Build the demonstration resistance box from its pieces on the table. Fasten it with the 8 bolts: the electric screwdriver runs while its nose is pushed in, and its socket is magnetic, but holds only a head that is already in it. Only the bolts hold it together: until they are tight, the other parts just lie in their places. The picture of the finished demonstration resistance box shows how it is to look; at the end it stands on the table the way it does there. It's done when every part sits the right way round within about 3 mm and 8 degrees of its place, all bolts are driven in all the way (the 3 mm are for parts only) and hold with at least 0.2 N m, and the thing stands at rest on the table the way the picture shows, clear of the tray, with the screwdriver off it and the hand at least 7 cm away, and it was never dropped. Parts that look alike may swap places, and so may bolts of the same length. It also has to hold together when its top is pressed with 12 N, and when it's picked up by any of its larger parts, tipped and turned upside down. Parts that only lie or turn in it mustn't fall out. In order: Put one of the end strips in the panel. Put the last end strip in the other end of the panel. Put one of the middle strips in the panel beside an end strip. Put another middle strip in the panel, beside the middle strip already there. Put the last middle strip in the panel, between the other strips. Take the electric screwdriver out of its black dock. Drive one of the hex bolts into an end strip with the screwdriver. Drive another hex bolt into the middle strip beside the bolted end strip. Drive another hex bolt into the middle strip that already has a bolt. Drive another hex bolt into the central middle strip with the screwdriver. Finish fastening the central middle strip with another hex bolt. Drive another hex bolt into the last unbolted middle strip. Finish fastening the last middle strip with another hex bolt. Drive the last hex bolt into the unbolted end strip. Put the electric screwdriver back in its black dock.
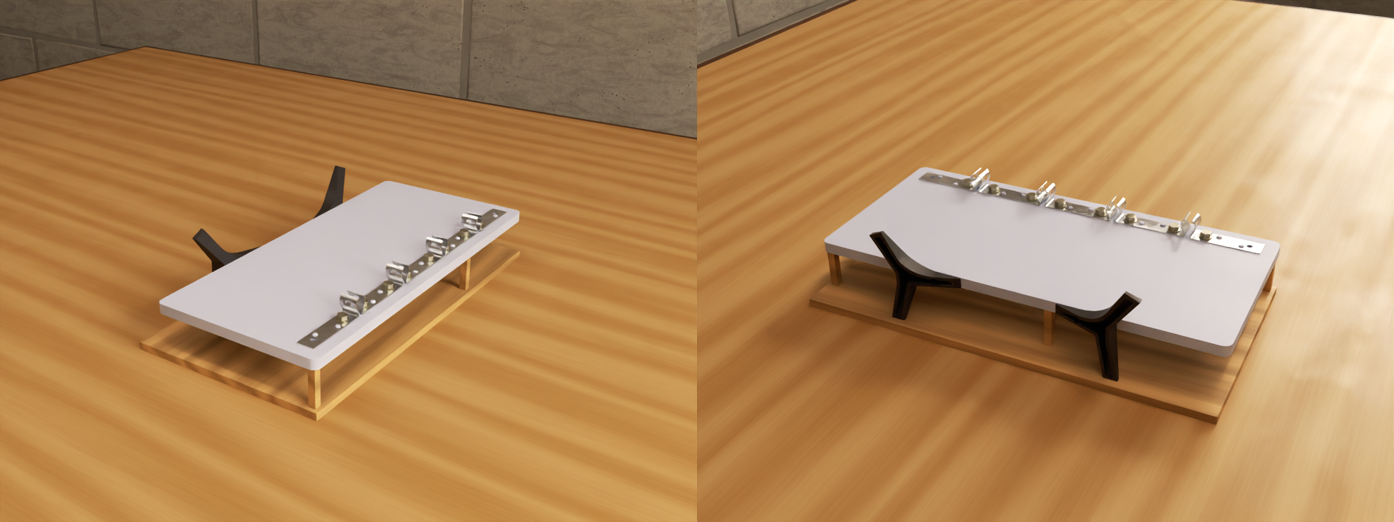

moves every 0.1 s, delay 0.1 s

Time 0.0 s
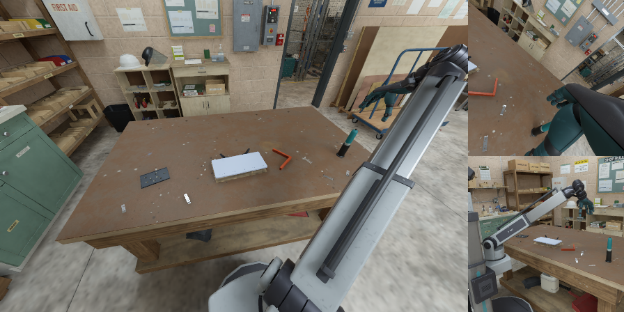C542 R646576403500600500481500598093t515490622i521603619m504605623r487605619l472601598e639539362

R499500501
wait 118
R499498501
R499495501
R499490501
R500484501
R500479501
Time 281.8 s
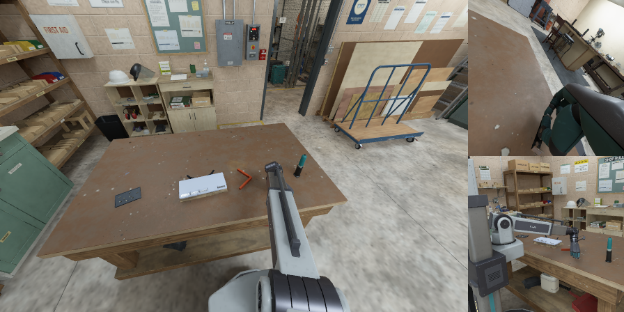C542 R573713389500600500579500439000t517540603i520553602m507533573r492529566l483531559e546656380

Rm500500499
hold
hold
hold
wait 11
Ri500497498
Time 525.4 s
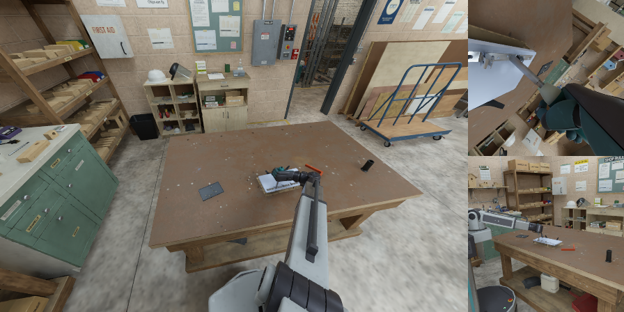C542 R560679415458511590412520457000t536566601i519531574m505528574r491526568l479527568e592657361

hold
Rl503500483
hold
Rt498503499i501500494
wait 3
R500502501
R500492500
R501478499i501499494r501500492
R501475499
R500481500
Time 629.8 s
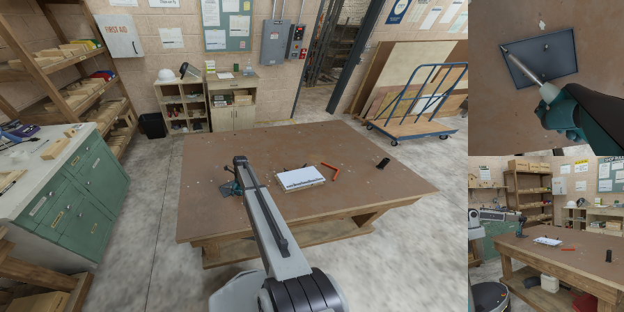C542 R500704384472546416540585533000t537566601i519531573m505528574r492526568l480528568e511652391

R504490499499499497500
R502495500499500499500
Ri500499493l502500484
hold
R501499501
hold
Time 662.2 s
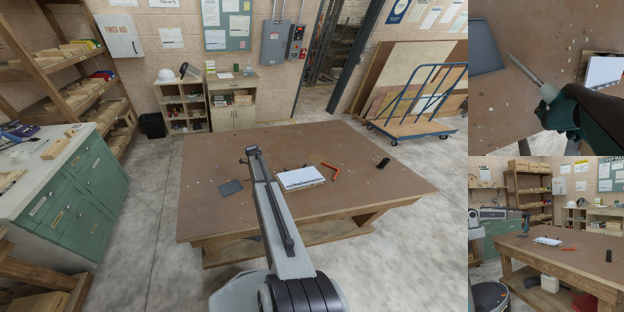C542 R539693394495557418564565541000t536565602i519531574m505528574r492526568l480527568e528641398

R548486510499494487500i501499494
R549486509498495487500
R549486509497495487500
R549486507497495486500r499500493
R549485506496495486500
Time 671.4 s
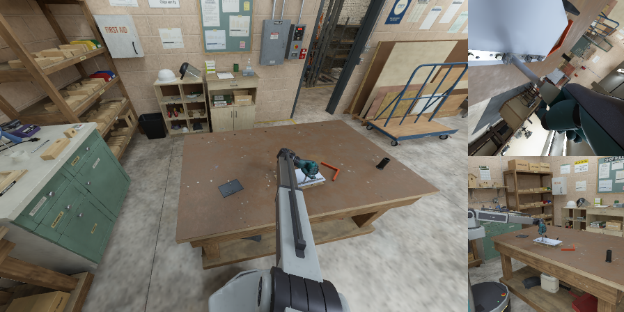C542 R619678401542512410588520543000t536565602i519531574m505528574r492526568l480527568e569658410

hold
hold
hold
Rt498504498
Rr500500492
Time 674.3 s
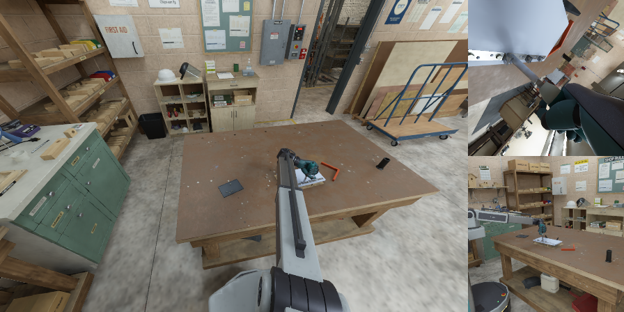C542 R619675401542511410588521543000t537565601i520531574m505528574r492526569l480528568e569655410

R499480501
R500489500
R500496501r500500492
hold
Rl502500485
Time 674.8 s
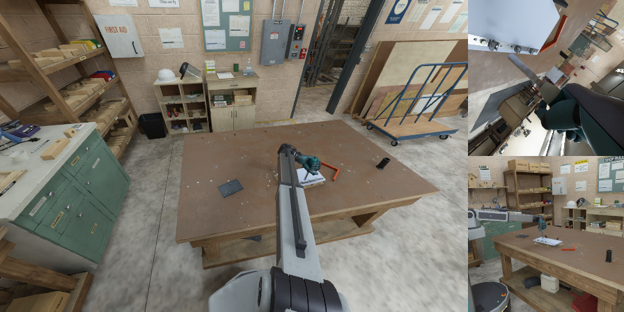C542 R619669401542510410588521543000t536565601i519531573m505528574r492526568l480528568e569650410

hold
Rt498503499
hold
hold
hold
hold
hold
hold
Rt497503498l503500484
hold
hold
hold
hold
hold
hold
Ri501499493
hold
hold
hold
hold
Rt499502499
Ri502498493
hold
hold
hold
Ri501499493
hold
hold
hold
hold
Rl502500485
Ri500499493
Rt498503499
hold
hold
hold
Rt498503498
hold
hold
hold
Rl503501484
Ri501499493
hold
hold
hold
hold
hold
hold
hold
hold
hold
Rl502500485
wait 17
R499499500r500500491
R497497501
R492496503500498500500
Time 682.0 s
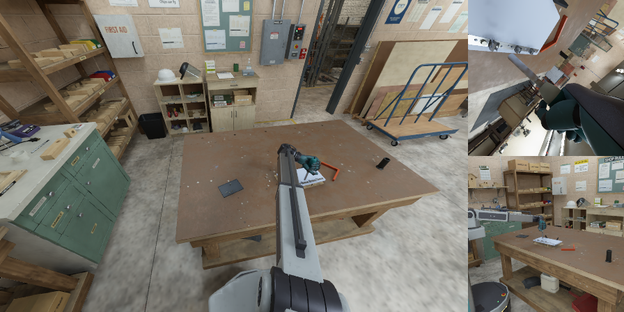C542 R618669401542510410588521543000t536565602i519531573m505528574r492526568l480527568e568650410

R482496507500495501500l503501484
R471497510500493501500
R459500512501491501500
R452504513500489500500
R449505513500488500500
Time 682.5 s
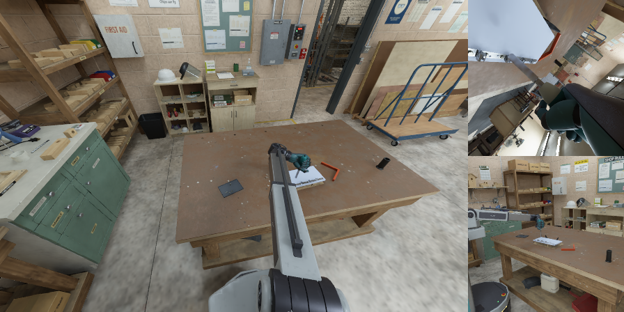C542 R599669407556510418579521557000t536565602i519531573m505528574r492526568l480528568e550650409

R448505512500488501500i501500494
R447505509500488501500
R447505507500487501500
R448505505500487501500
R448505504500488501500
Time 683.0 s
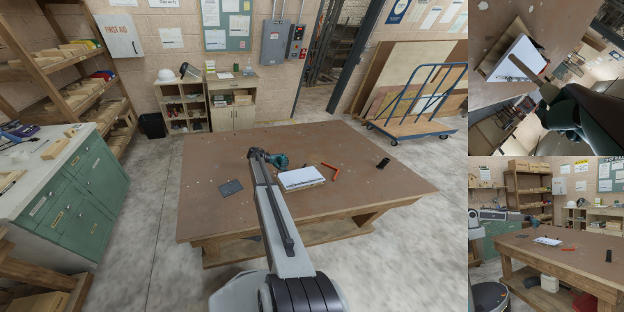C542 R571672412574510434563522574000t536565602i519532574m505528574r492526568l480528568e523652401

R447505501499488501500
R447506499499488502500r500501492
R448506497500487502500l502500485
R448505495500487501500i501499493
R448505493499487501500
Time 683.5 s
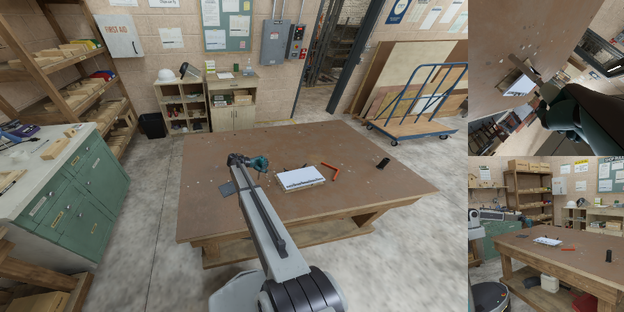C542 R546675411587510451545524586000t536565601i519532573m505528574r492526568l480527568e498654389

R448505492499488501500
R449505490500488501500t497503499
R450506488500487501500
R451506486499487501500
R452506485499487502500
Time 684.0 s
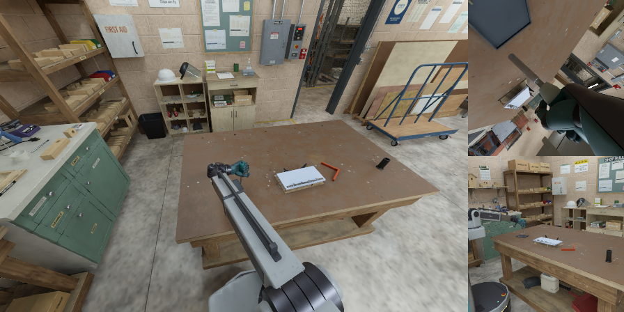C542 R516678405597509476521526594000t536565602i519532573m505528574r492526568l480527568e476656372

R457505485499488502500i501498494r500500492
R465504486499490501500
R476503489499493501500
R485502493499496501500t498503498
R494501498
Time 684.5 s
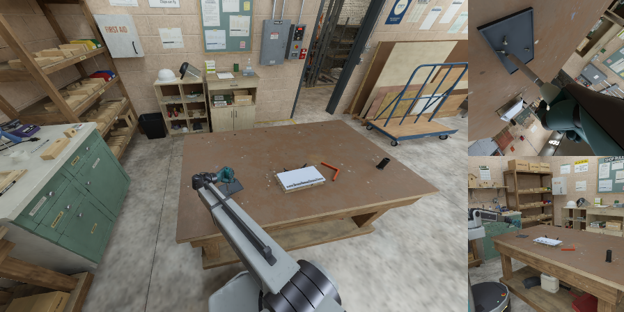C542 R501680399599509491507527596000t536565602i519531574m505528574r492526568l480527568e465657360

hold
Rl503500484
hold
Ri501498493
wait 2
R501500500t499503499
hold
Ri501499493
hold
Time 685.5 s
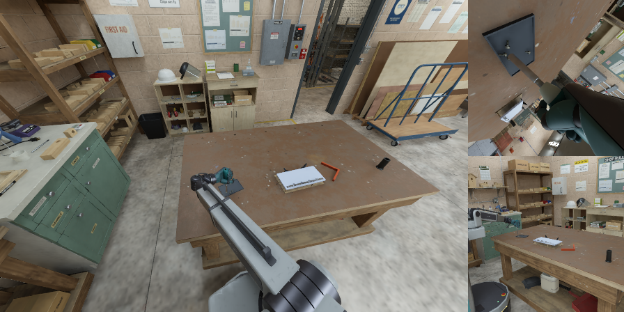C542 R501680399599510490507527596000t536565602i519531574m505528574r491526568l480527568e465657359

Rt498503498
hold
hold
hold
hold
hold
Rl502500485
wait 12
Rl503501484
hold
hold
Rt498502499
hold
hold
hold
hold
Ri501499494
hold
Rl502500485
hold
hold
hold
hold
hold
Rt498503499
hold
hold
Rt498503498
Rr499500492
hold
hold
R501502501
R501504501
R501508501
R502510501r500501492
R502511501
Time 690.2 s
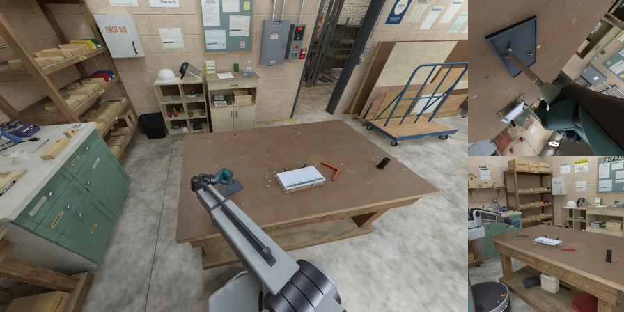C542 R501683400599509490507527596000t536565602i519531574m505528574r491526568l480527568e465660360

R501510501
R501508501
R501505501r500501491
hold
hold
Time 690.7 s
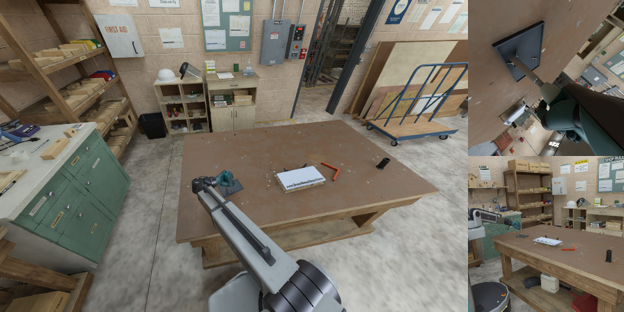C542 R501687400599510490507527596000t536565602i519531574m505528574r491526568l480527568e465663360

R501500501
R501500503r501500492l503501484
R502500505
R503499506
R503499507
R502500506
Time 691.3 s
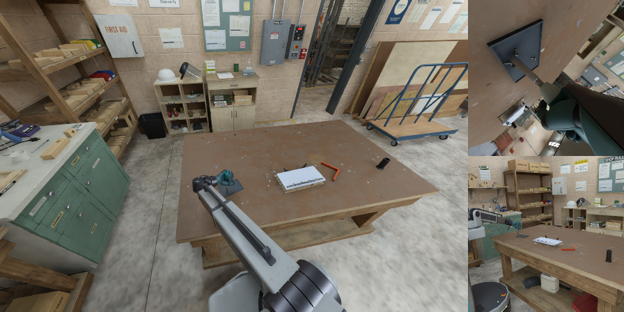C542 R502687402599510490507527596000t536565602i519531574m505528574r492526568l480528568e465663362

R501500505
R501499504r500500491l502500484
hold
R501496500
R502489499r499501492
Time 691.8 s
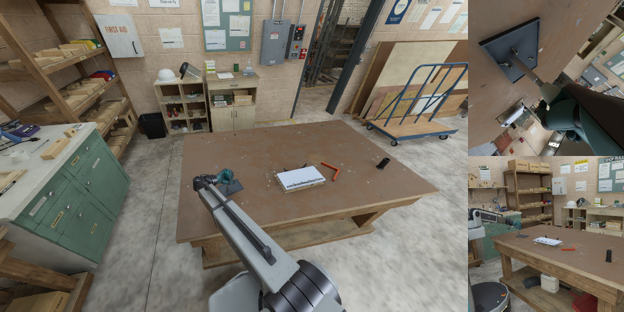C542 R502686403599510490507527596000t536565602i519531574m505528574r492526568l480527568e465663363

R502483499i501500493
R501482500
R501486500
R501493500
hold
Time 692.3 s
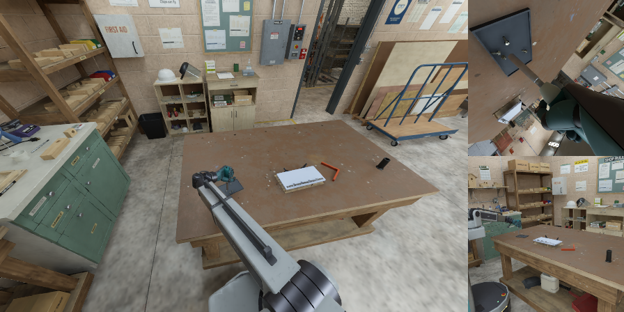C542 R502680403599510490507527596000t536565602i519532573m505528574r491526568l480527568e466657362

hold
Ri501499494
R501499501
Rr500500492
hold
hold
hold
hold
Ri500498494
hold
Rr501500492
hold
hold
hold
Rl503501484
hold
Ri501499494
Rr500500491
hold
hold
hold
Rr499501492
hold
Rl502500485
hold
hold
hold
hold
hold
Rr500500492
hold
Ri502499493
hold
hold
Rr501500491
hold
Ri501499493
hold
hold
hold
Rr500501492
hold
hold
Ri500499493
Rr499500492
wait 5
Ri501499494
hold
Rr500501492l503501484
hold
hold
hold
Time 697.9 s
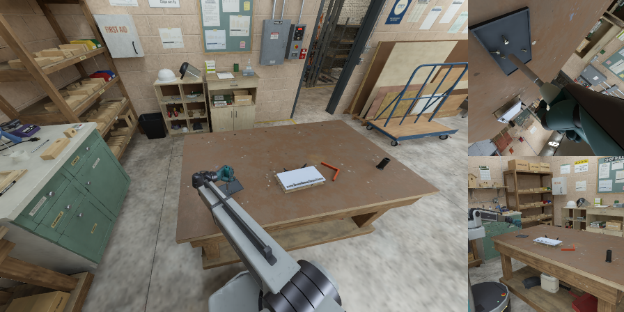C542 R502679403599510490507527596000t536565602i519531573m505528574r492526568l480527568e466657363

hold
hold
Rl502500484
hold
Rr501501492
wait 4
R502500501499501502500r500500491
R505501502497503503500
R510502503495505505500
R514503504491509507500r499500492
R518505505488512510500
R520508506486514513500
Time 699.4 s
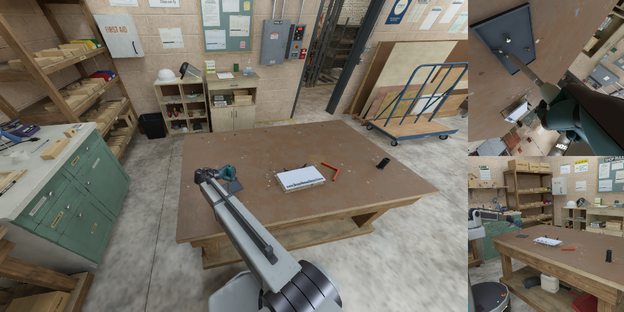C542 R507681403596515479514538591000t536565602i519531573m505528574r492526568l480527568e470653372

R520510506485515515500
R519511506484515516500l503501484
R517512507484514517500
R515515508485513517500
R513516509486512518500i502499494
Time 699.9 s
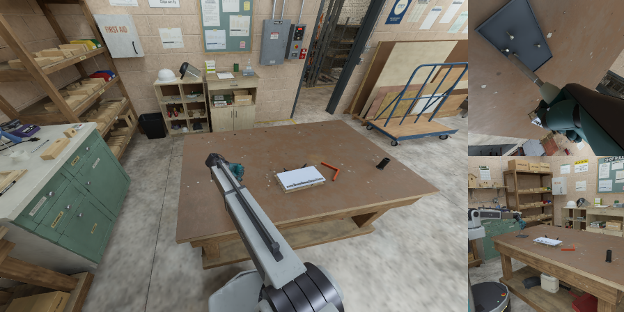C542 R516688405581529448521568571000t536565602i519531573m505528574r491526568l480528568e483648393

R512518510486511519500r500501492
R511519509488510518500
R509520508491508515500
R506519506494506512500
R504516503497503507500
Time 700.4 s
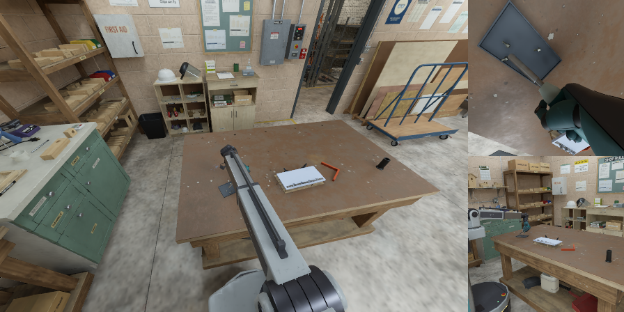C542 R520698409560535428509586550000t536565602i520531574m505528574r491526568l480528568e498652410

R502512501499501504500i501499494
R501507501r501500492l502500485
R500503501
hold
Ri500499493
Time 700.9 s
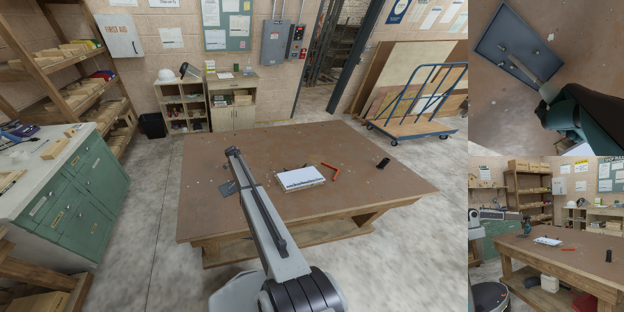C542 R521703410557536426506588547000t536565602i519531574m505528574r492526568l480527568e499655411

hold
Rr500500492
hold
hold
hold
hold
hold
Rr499500492
hold
hold
Ri501499494
hold
hold
hold
Rr500500492
Rl503501484
hold
Rr501501492
hold
hold
hold
Rl502500484
hold
hold
Rr500500491
hold
Ri502499494
Rr499500492
hold
hold
hold
hold
Ri501499493
hold
Rr500501492
hold
Rl503501484
Ri500498493
hold
hold
Rr501500492
hold
hold
hold
hold
Rr500500492
Rl502500485
Ri501499494
hold
hold
hold
hold
Rr499500492
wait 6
Rr500501492
hold
hold
Rr501500492
hold
hold
R500501500
R498502499
R495504498
R494505497500499500500l503501484
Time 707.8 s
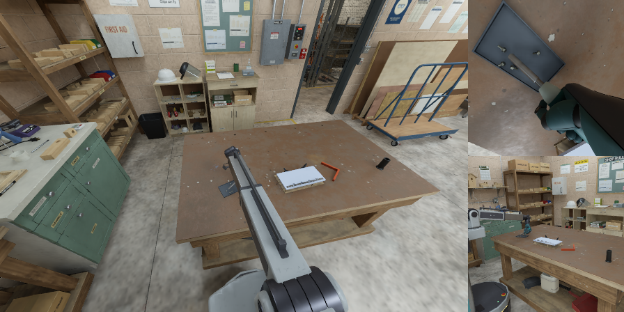C542 R519704409557536426506588548000t536565602i519531574m505528574r492526568l480527568e498656411

R494504497r500500491
R495503497500499501500
R496504498499500503500
R498505499498500505500i502499493
R500506500497500507500
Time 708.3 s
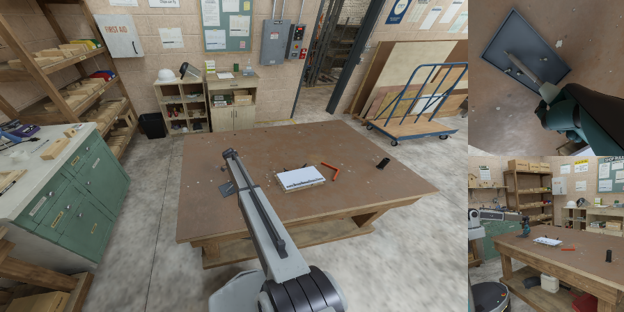C542 R517707408557536426504589546000t536565602i519531574m505528574r492526568l480528568e497658410

R500507500496500508500
R500507500496500507500t498503498r499501492
R499507500497500506500
R499506499498500505500
R499504499499501504500i501500494l502500485
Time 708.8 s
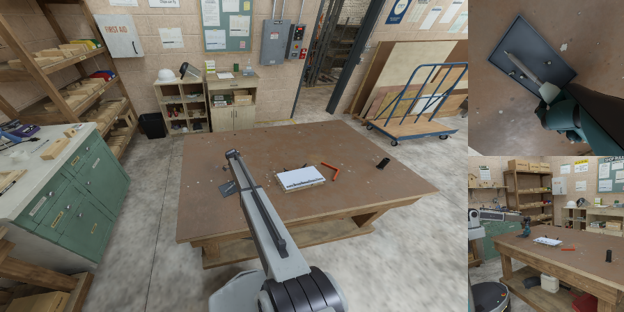C542 R516711407553537424493591540000t536566601i519531574m505528574r491526568l480528568e500661412

R498502498
R497501498500500501500
R497500498500500501500
R497500499
R498500499i500499493r500500492
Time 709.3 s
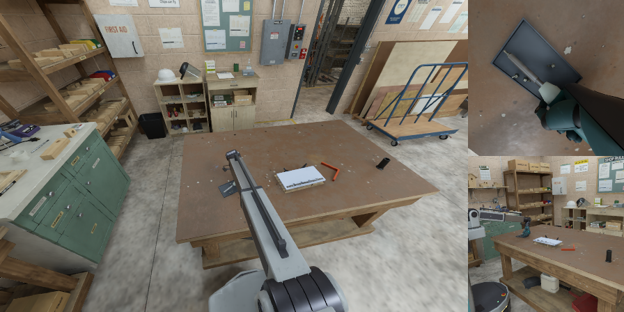C542 R515712406552538423491592539000t536566601i519532574m505528574r491526568l480527568e500661412

R499499499
R500499499
hold
hold
R500499500r501500492
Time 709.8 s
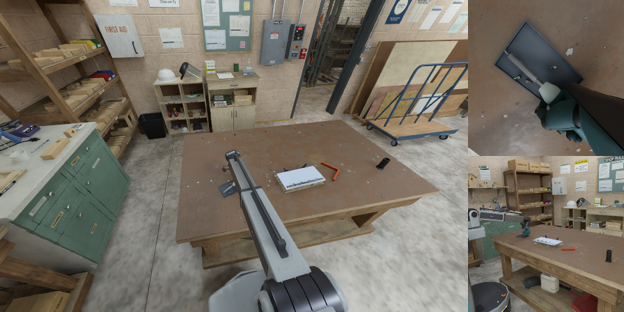C542 R514712405552538423491592539000t536566601i519532573m505528574r491526568l480527568e500661411

hold
hold
Ri501498494
hold
hold
Rl503500484
hold
hold
Rr500500491
hold
hold
Rr499500492
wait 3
Rl502500485
hold
hold
Rr500501492
hold
Rr501501492
hold
hold
Rl503501484
hold
hold
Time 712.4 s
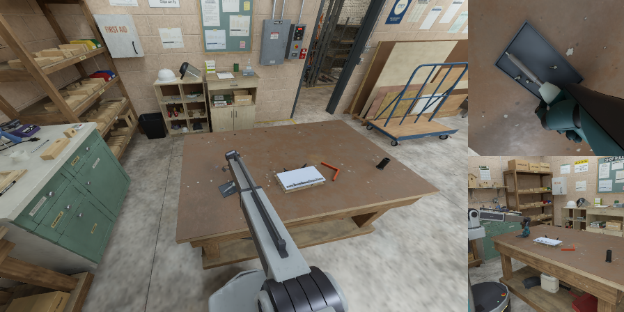C542 R514712405552538423491592539000t536566601i519532573m505528574r492526568l480527568e500661411

Ri502499493
hold
Rr500500492
hold
Ri501499493r499500492
Rl502500485
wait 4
Rt498503499
hold
Ri500499493
Rr500500492
hold
hold
hold
Rr501501492
hold
R501499501t498502499
R502498501
R504495502501500499500
R505490503502500497500i501499494
R506484504503500496500
R506478504504500494500
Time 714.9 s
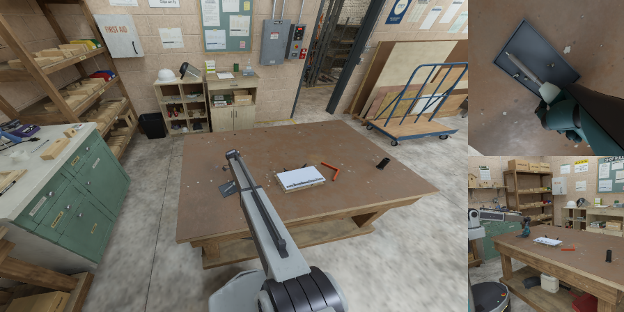C542 R516709406553537424494591540000t536565602i519532573m505528574r492526568l480527568e500658411

R506480504504500495500r500500491
R504485503503500496500
R503491502
Rr499500492l503501484
hold
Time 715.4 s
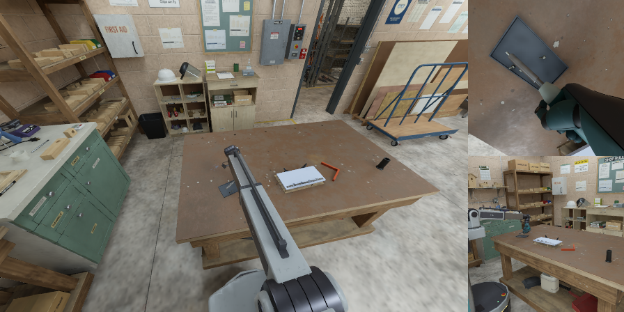C542 R518701408555537425501589545000t536565602i519532573m505528574r492526568l480527568e499652411

hold
hold
Ri502499494
hold
hold
Rl502500485
Rt499502499r500501492
hold
Ri501499493
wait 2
Rr501500492
hold
Ri500499493
Rl503501485
hold
Rr500500492
hold
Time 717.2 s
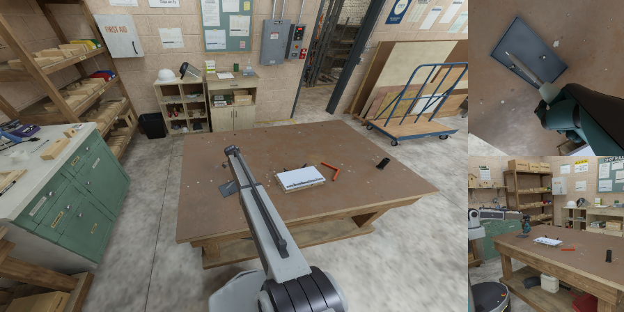C542 R518701408555537425501590544000t536565602i519531574m505528574r491526568l480527568e499652411

Rt498502499
hold
Rr499500492
Ri501498494l502500485
hold
hold
hold
hold
Rt498503499
hold
Rr500501492
hold
hold
Rr501501492
Ri501499493
hold
hold
hold
hold
Rr500500491
hold
hold
Rr499500492
Rt497503498
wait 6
Rr500501492
hold
hold
Rt498502499i501499494
hold
Rr501500492
hold
hold
R502499501t499502499
R507497502501501499500
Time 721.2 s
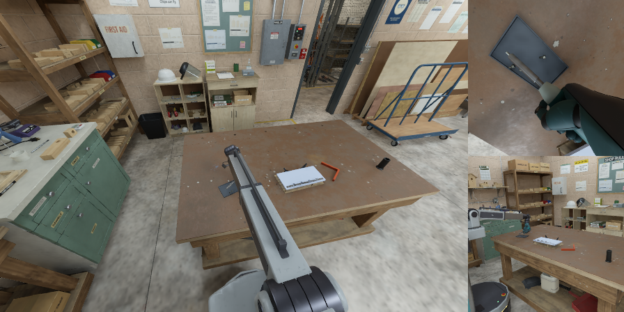C542 R518701408555537425501590545000t536565601i519531574m505528574r492526568l480527568e499652411

R514494503502502497500l503501484
R525490506503504494500
R535486508504505492500r500500491
R543483509505506490500
R547482508505506489500
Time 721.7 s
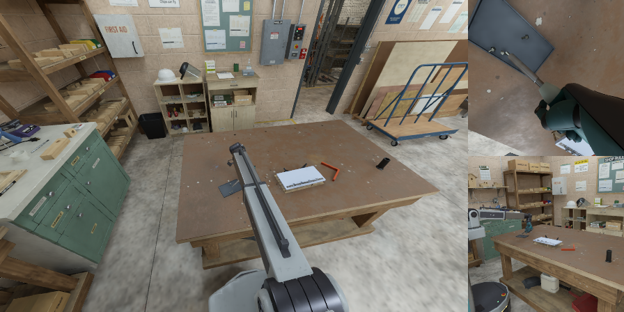C542 R535694411553534423518585550000t536565601i519531574m505528574r492526568l480528568e509649413

R549482507505506488500r499500492
R549482506505506487500l502500485
R549482505505506487500
R550483503505506487500
R550483502504505487500
